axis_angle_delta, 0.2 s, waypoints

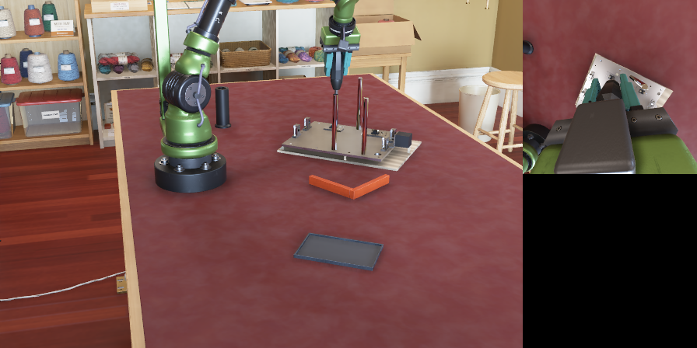R 428 216 190, 4 38 -93, 100 -8 1, 37. Camera -162 -1522 617, 20 91 -37, 98 -22 -1

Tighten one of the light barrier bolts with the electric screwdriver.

position: 0.0 0.0 0.0; rotation: 0.57 0.82 -0.10 0.2; gripper: 2.0
